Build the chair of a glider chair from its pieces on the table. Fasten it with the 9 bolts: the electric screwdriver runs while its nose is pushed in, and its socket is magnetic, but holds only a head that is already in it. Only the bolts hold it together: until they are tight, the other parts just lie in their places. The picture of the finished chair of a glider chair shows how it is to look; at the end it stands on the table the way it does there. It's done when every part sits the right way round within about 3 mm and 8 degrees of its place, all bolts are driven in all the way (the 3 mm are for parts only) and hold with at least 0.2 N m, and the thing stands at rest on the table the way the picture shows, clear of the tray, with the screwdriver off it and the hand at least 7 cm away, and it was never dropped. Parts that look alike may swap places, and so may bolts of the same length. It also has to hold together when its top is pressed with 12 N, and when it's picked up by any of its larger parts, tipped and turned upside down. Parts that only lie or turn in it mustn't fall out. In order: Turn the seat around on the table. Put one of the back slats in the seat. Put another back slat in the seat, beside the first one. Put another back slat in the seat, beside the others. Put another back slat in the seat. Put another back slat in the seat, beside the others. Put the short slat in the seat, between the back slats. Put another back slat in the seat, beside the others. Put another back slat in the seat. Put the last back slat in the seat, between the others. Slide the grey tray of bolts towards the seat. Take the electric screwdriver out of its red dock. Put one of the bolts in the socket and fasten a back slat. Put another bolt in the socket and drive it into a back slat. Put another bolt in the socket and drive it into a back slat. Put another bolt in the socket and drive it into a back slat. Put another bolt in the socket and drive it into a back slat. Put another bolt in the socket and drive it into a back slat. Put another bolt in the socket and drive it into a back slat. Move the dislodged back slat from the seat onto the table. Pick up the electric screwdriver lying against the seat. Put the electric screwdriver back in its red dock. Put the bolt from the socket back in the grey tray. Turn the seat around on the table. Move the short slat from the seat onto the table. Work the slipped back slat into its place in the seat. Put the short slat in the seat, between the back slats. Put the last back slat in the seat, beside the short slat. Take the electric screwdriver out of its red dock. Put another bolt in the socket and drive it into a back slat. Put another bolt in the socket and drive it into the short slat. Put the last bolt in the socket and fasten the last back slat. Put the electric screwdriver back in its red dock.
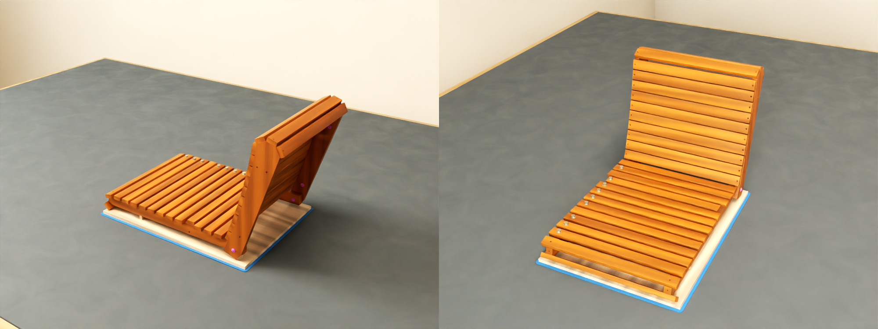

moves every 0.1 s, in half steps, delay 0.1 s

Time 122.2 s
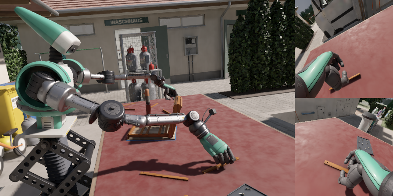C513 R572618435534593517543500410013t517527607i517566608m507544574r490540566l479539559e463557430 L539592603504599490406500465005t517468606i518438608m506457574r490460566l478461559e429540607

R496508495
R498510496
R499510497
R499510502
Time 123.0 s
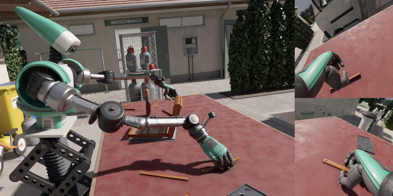C513 R572621434535592516543500410013t517527607i517566608m507544574r490540566l479539559e463558431 L539592603504599490406500465005t517468606i518438608m506457574r490460566l478461559e429540607

R500504500
R500504500
hold
R500500500
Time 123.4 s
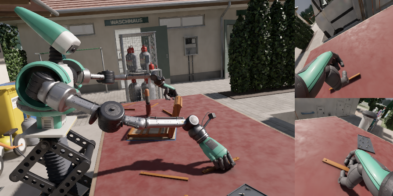C513 R572622434535592516543500410013t517527607i517566608m507544574r490540566l479539559e463558431 L539592603504599490406500465005t517468606i518438608m506457574r490460566l478461559e429540607

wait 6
R500498500
R500496500t500501500
Rt500505500i500495500
hold
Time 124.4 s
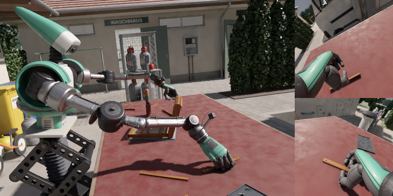C513 R572622434534592516543500410013t517528607i517566608m507544574r490540566l479539559e463558431 L539592603504599490406500465005t517468606i518438608m506457574r490460566l478461559e429540607

hold
Rt500502500i500495500
Ri500495500
Rt500502500i500495500
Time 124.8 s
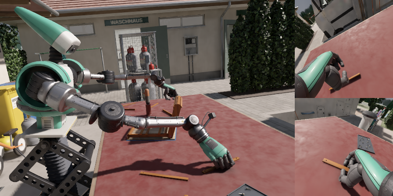C513 R572622434535592516543500410005t517532607i518560608m507544574r490540566l479539559e463558431 L539592603504599490406500465005t517468606i518438608m506457574r490460566l478461559e429540607

Rt500503500i500495500
Rt500504500i500497500
Rt501501498i501498498
Rt501503497i501496497m500500497r500500497l500500498
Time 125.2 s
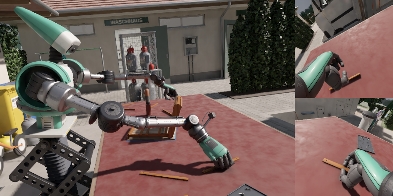C513 R572621434535592516543500410002t517534608i518557609m507544574r490540566l479539559e463558431 L539592603504599490406500465005t517468606i518438608m506457574r490460566l478461559e429540607

Rl501500497
Rt500504498i500495498m500500497r500500497
Ri501495498m500500497r500500497l501501497
Rm500500497r500500497
